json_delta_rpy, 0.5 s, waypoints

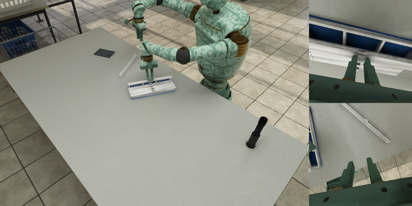R 540 -250 226, 0 0 -100, 22 -98 0, 30. L 556 23 70, 2 37 -93, -100 6 0, 17. Base. Camera 899 1129 965, -23 -68 -70, -95 33 -1

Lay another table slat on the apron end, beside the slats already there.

{"right": {"position": {"x": 0.0, "y": 0.7, "z": 0.1}}, "left": {"position": {"x": 2.4, "y": -11.1, "z": -19.3}, "rotation": {"roll": -0.3, "pitch": -0.3, "yaw": -0.2}, "grip": 0.00}}
